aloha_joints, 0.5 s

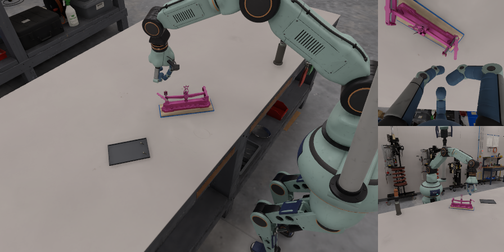R joints -13 45 65 -13 60 -27, 617 110 153, 7 -14 -99, 69 72 -6, 10, tips 0 0 147, 17 9 108, -17 10 108. Torso joints 253. Base. Camera -14 779 836, 42 -55 -73, -80 -60 -1
[-0.234, 0.779, 1.126, -0.221, 1.056, -0.475, 0.07, 0.000, 0.000, 0.147, 0.017, 0.009, 0.108, -0.017, 0.010, 0.108, 0.253, 0.000, 0.000, 0.000]

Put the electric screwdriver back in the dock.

[-0.176, 0.798, 1.049, -0.039, 1.135, -0.135, 0.07, 0.000, 0.001, 0.147, 0.017, 0.009, 0.109, -0.017, 0.010, 0.109, 0.253, 0.000, 0.000, 0.000]
